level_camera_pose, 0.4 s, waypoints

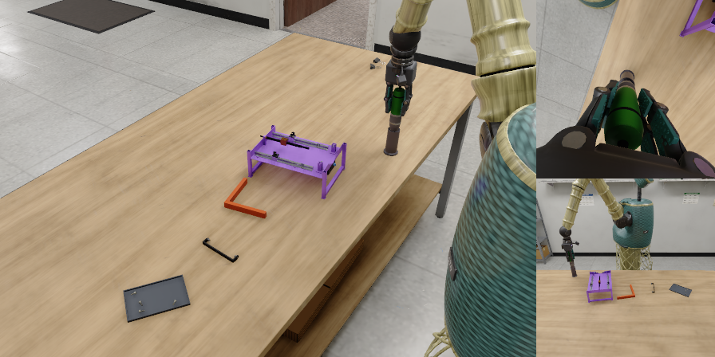R 383 771 1369, 4 100 1, -88 3 47, 35. Base. Camera 946, -2 61 79, 100 3 0
R596693592504600501412503547035 B500500500

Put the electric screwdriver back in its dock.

R596693592503600502412502547064
